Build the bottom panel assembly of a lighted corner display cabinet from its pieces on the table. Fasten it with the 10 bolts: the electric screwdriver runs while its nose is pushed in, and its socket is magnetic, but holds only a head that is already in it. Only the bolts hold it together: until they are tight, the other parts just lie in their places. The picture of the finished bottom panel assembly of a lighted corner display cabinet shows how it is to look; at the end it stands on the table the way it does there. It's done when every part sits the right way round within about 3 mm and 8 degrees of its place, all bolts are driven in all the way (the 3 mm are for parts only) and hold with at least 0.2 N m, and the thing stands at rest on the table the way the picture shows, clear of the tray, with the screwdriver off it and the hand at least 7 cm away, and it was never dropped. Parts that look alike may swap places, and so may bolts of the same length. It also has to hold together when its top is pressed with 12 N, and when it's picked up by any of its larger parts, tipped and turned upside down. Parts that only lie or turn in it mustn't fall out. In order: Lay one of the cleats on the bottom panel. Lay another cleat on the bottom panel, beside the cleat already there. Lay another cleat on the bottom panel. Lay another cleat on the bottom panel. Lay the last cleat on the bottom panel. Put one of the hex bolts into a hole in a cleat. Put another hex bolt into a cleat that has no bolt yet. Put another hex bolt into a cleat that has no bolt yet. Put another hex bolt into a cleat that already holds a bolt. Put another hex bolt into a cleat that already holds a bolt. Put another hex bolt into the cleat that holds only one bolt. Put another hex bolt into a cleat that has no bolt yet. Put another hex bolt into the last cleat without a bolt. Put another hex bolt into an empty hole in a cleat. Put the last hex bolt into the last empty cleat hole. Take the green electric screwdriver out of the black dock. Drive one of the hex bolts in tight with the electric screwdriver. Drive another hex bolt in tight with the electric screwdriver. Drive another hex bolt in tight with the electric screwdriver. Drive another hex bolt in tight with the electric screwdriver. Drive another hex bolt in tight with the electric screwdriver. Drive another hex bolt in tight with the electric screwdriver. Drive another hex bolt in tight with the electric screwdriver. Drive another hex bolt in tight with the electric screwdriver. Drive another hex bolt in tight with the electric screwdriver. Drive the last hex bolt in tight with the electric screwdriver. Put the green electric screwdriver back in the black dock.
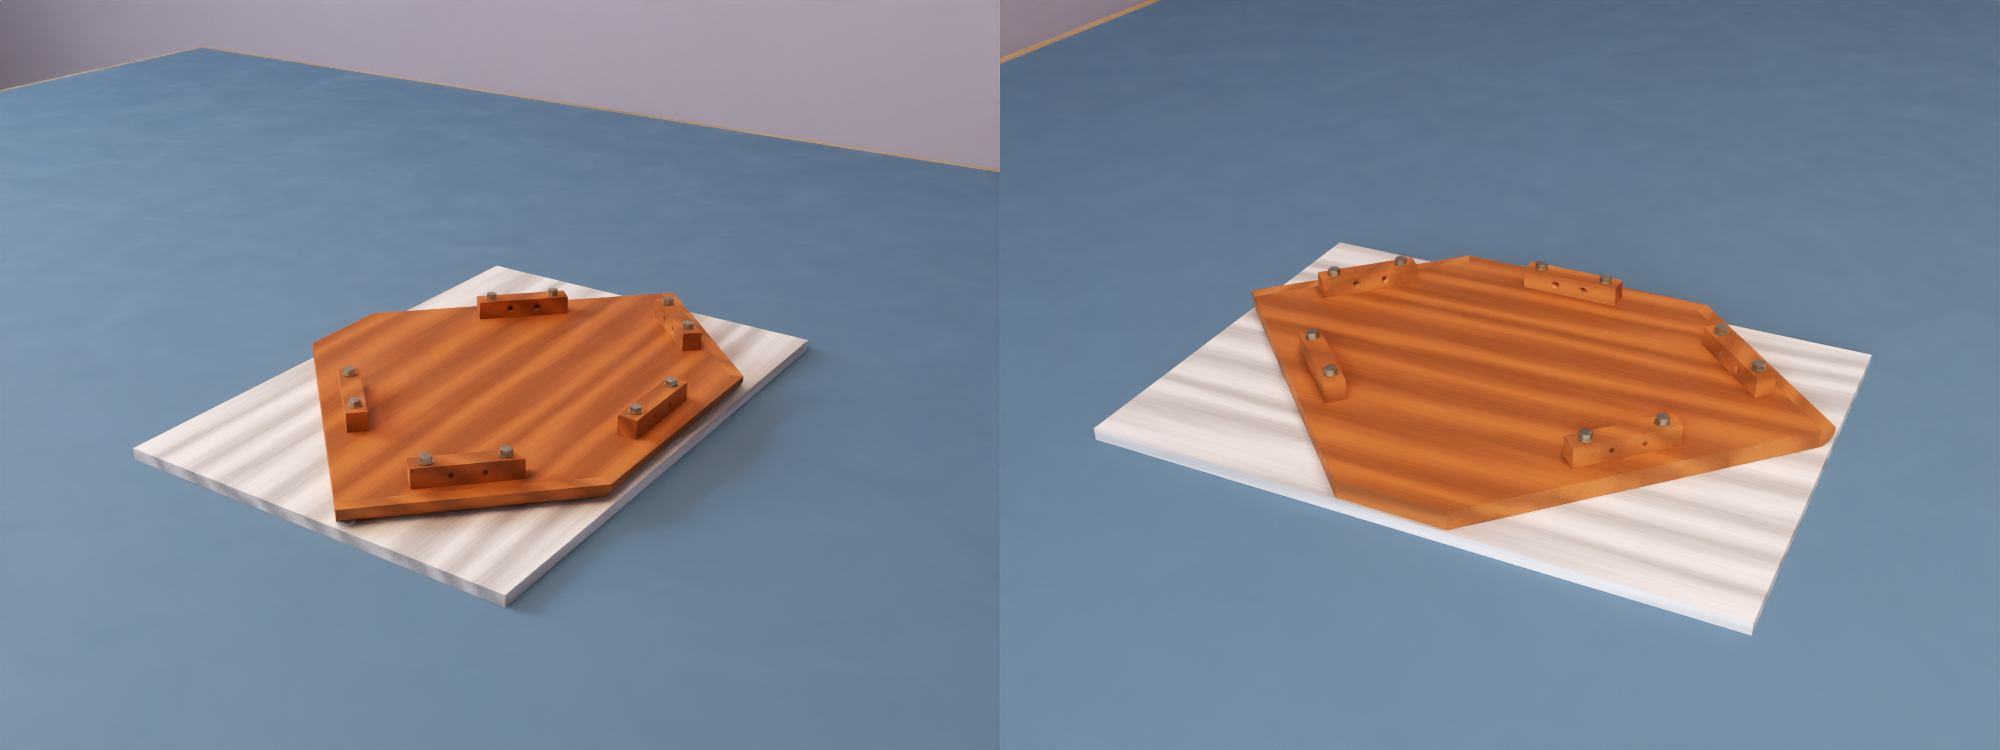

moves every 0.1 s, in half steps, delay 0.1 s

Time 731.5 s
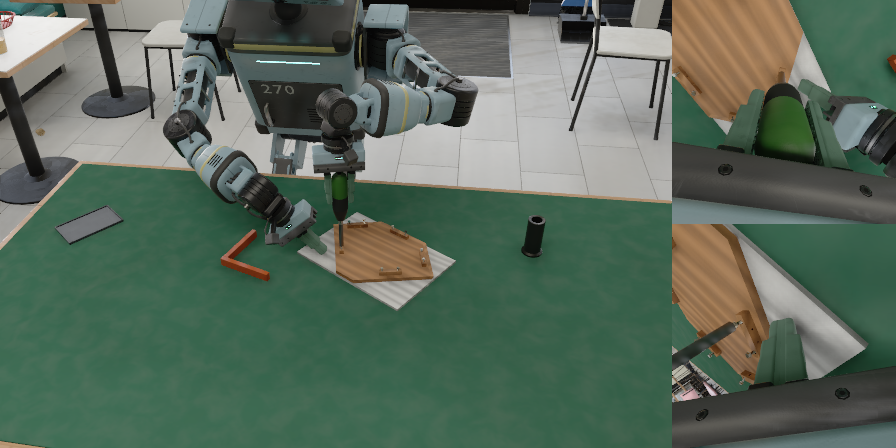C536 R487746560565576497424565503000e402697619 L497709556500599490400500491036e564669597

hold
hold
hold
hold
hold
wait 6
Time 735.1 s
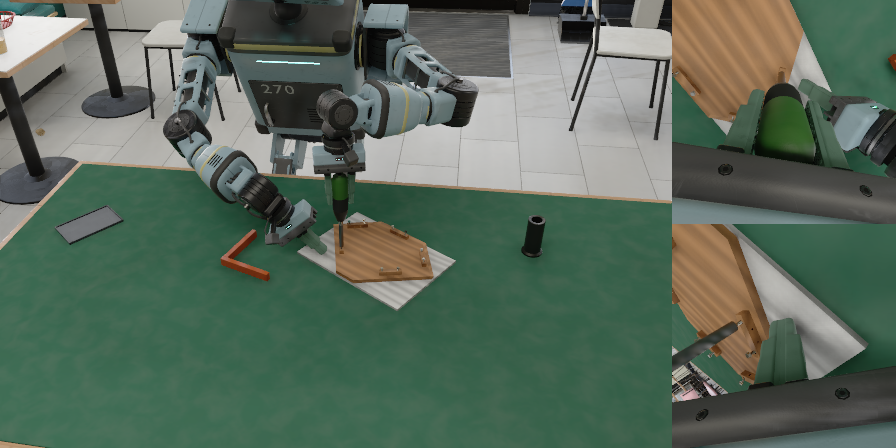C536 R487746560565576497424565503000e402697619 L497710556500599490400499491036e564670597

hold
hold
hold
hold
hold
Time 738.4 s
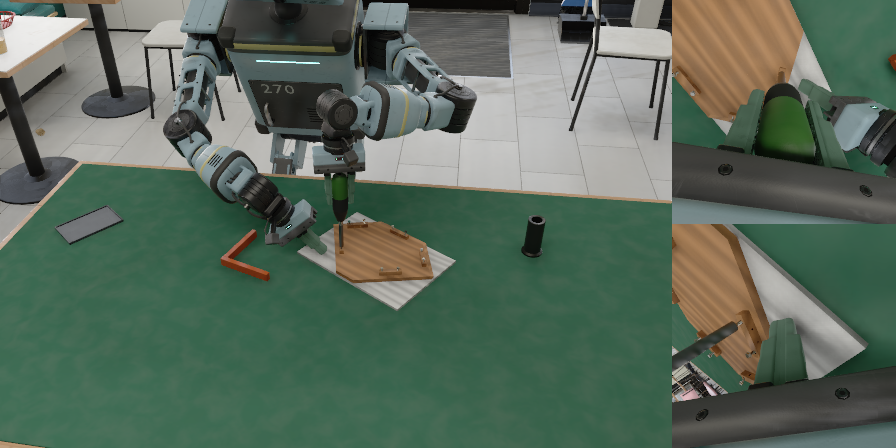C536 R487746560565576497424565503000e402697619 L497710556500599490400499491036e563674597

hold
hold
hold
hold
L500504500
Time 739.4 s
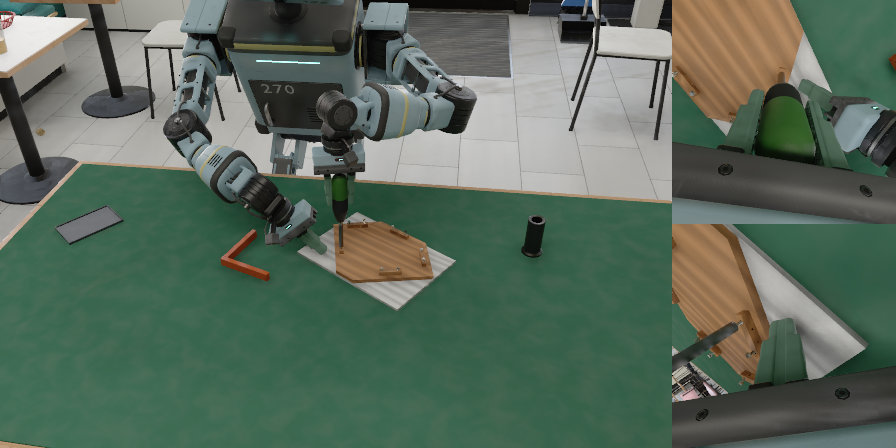C536 R487746560565576497424565503000e402697619 L497710556500599490400499491036e563674597

hold
L502512501
hold
L501510498
hold
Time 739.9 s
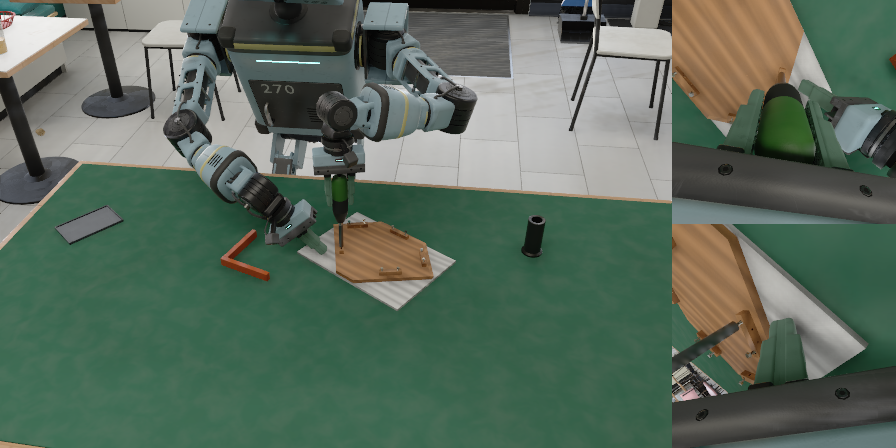C536 R487746560565576497424565503000e402697619 L497711556500599489400499491036e564674597

L501510498
hold
hold
L502510499
hold
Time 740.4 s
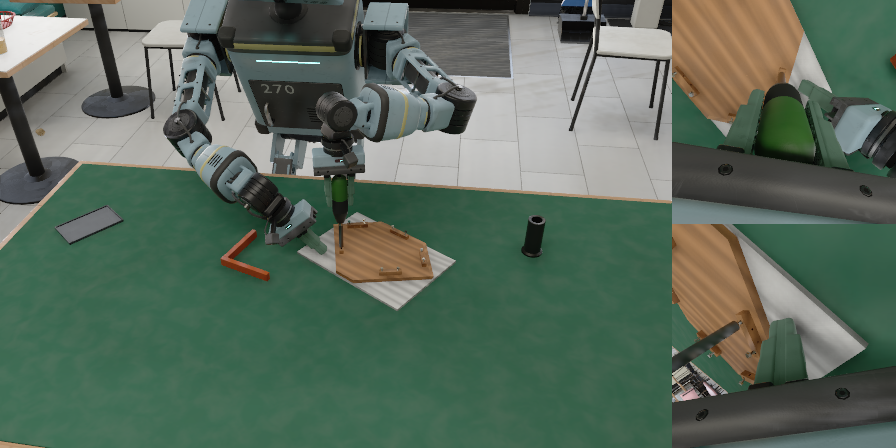C536 R487746560565576497424565503000e402697619 L497711556500599489400500491036e563674597

hold
hold
L501510498
hold
L502510499
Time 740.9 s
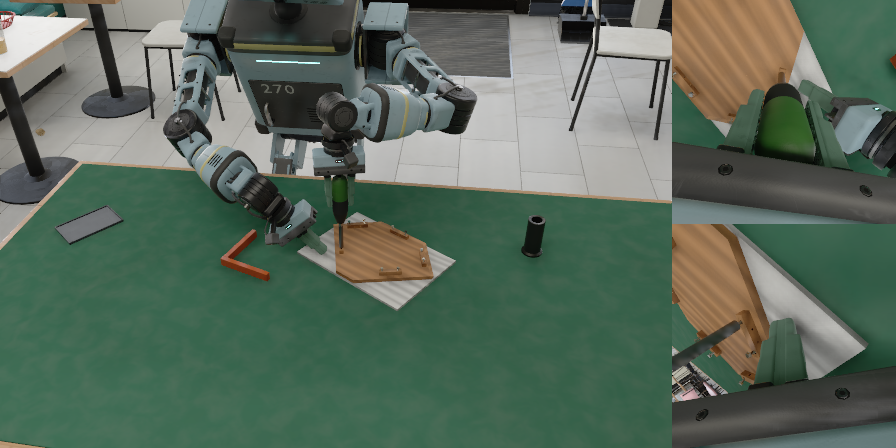C536 R487746560565576497424565503000e402697619 L497711556500599490400499491036e564674597

L502510499
hold
L501510498
hold
L501510498
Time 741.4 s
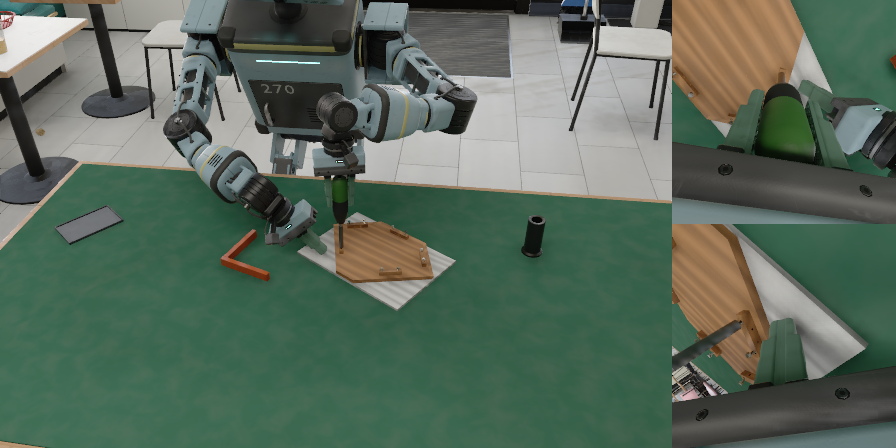C536 R487746560565576497424565503000e402697619 L497711556500599489400499491036e564674597

hold
L501510498
hold
hold
L501510498
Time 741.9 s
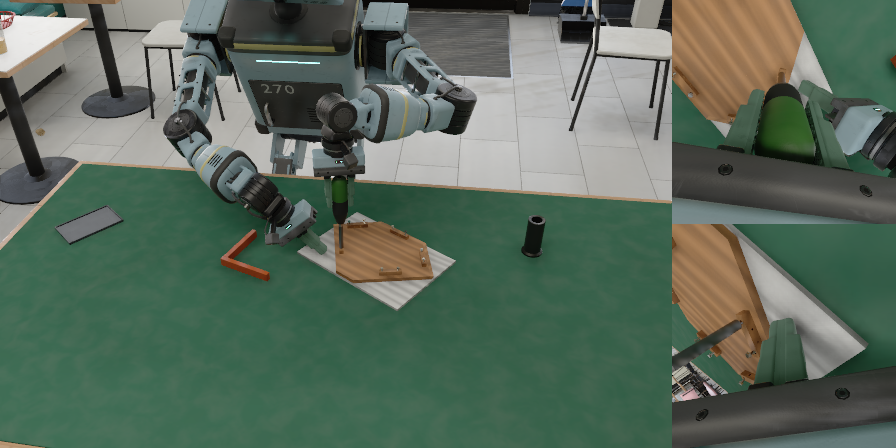C536 R487746560565576497424565503000e402697619 L497711556500599490400499491036e563674597

hold
L502510499
hold
L501510498
hold
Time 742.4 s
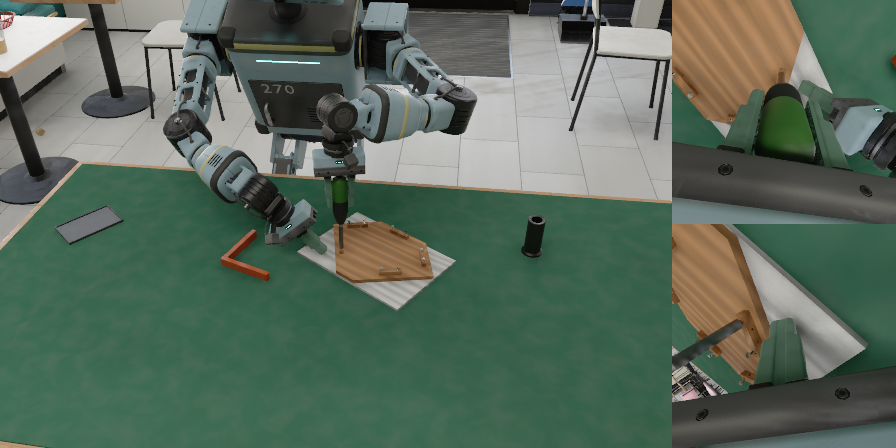C536 R487746560565576497424565503000e402697619 L497712556500599490400499491036e564675597

hold
hold
hold
L501510498
hold
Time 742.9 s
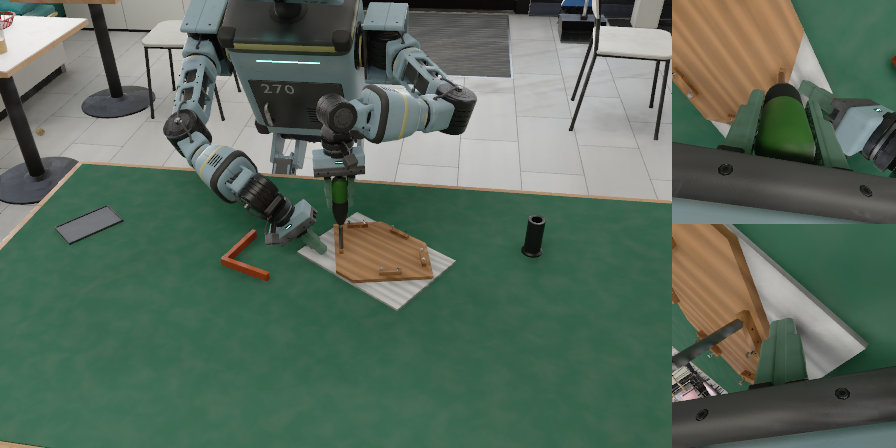C536 R487746560565576497424565503000e402697619 L497712556500599490400500491036e563675597

hold
L501510498
hold
hold
L502510499
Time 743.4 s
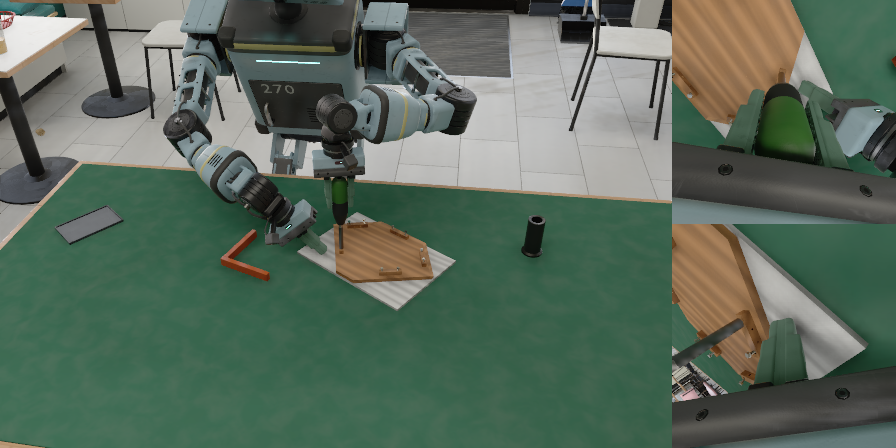C536 R487746560565576497424565503000e402697619 L497712556501599490400500491036e563675597

hold
L500510500
hold
L502510499
L502510499
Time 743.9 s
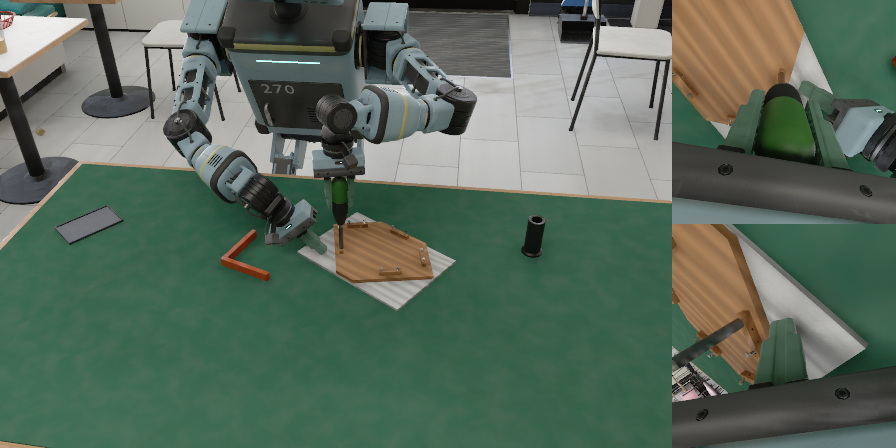C536 R487746560565576497424565503000e402697619 L497712556501599489400500491036e563675597

hold
hold
hold
hold
hold
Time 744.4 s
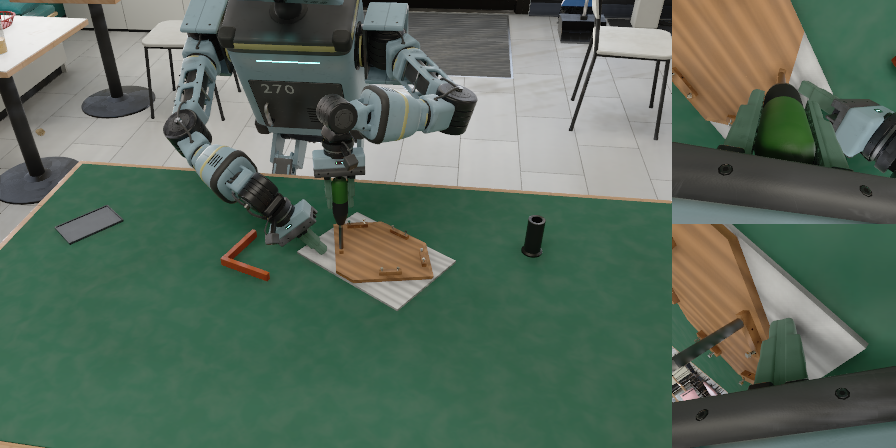C536 R487746560565576497424565503000e402697619 L497712556500599489400499491036e564675598

hold
hold
hold
hold
hold
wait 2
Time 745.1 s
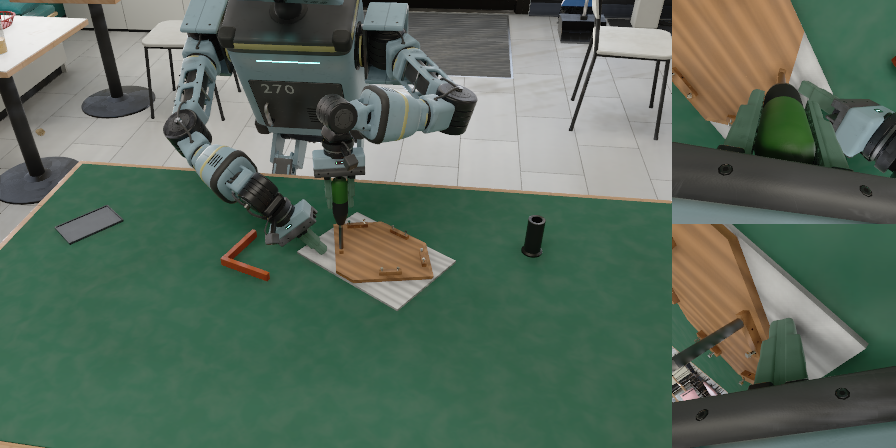C536 R487746560565576497424565503000e402697619 L497712556500599489400499491036e564675598

hold
hold
hold
hold
hold
hold
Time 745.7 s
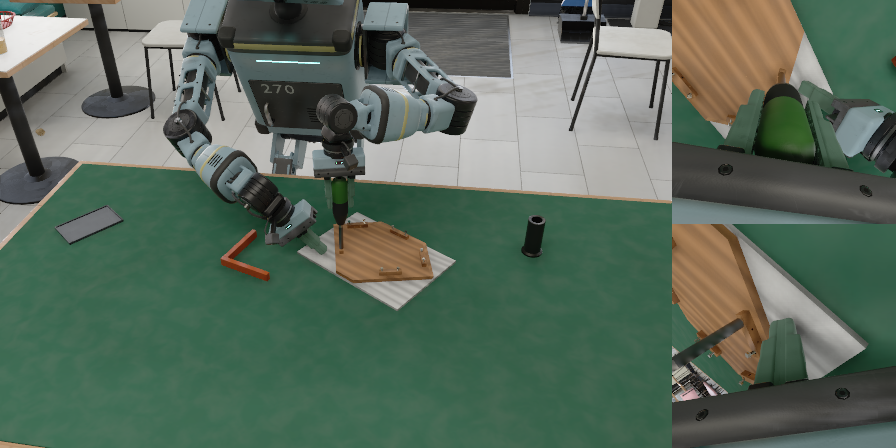C536 R487746560565576497424565503000e402697619 L497712556500599489400499491036e564675598

hold
hold
hold
hold
hold
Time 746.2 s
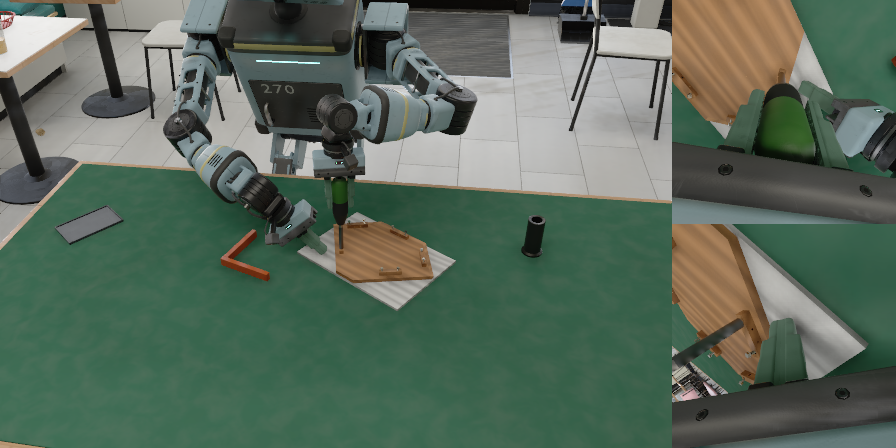C536 R487746560565576497424565503000e402697619 L497712556500599489400499491036e564675598

hold
hold
hold
hold
hold
hold
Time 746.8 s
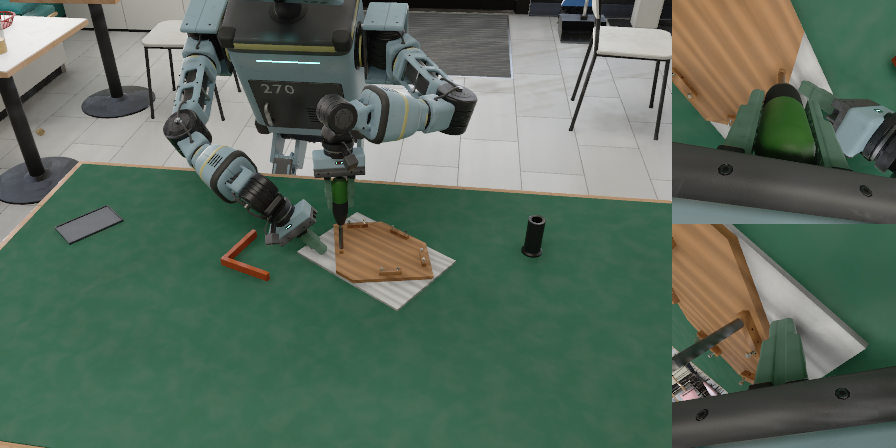C536 R487746560565576497424565503000e402697619 L497712556500599489400499491036e564675598

hold
hold
hold
hold
hold
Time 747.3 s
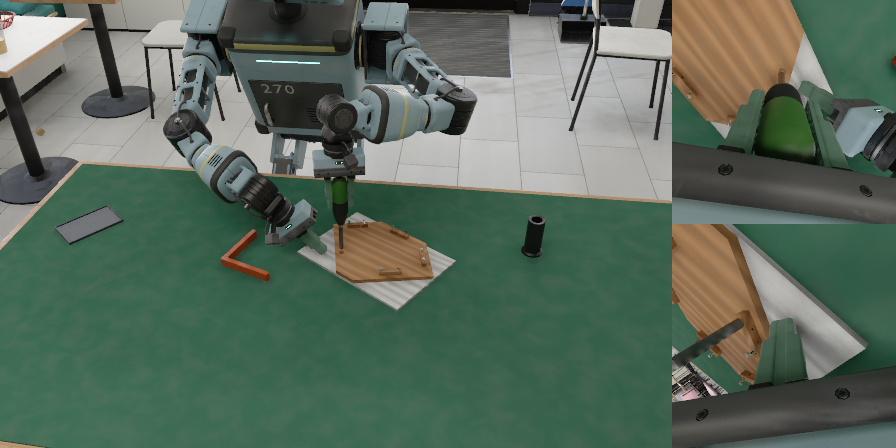C536 R487746560565576497424565503000e402697619 L497712556500599489400499491036e564675598

hold
hold
hold
hold
hold
